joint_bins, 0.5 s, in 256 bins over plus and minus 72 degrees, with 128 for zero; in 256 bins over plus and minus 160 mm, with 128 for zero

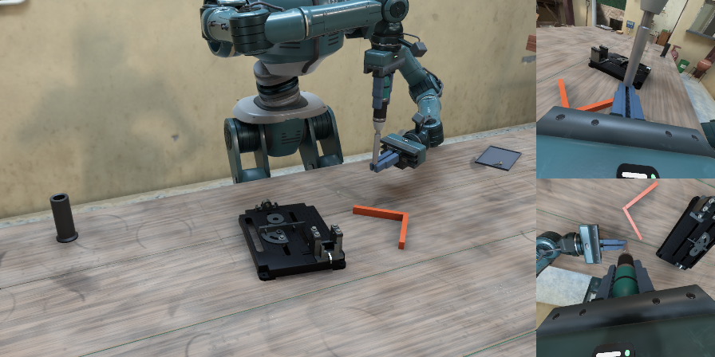R joints 96 8 -84 91 -85 97 54, 413 40 275, 1 0 -100, 50 -87 0, 30. L joints 11 39 -37 104 -67 39 -80, 411 48 107, 25 -95 -18, -97 -26 0, 4. Torso joints 396. Base. Camera 1364 -634 655, -82 34 -45, 38 92 0

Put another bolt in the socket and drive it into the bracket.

129 128 129 128 129 129 128 0 128 128 128 128 128 128 128 1 128 128 128 128
